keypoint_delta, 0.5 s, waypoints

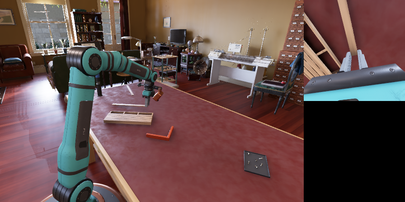R -37 531 1210, -11 99 4, 36 0 93, 20. Base. Camera 578, 0 38 92, 100 0 0

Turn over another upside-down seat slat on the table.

R488534504526501496521501486 B500500500
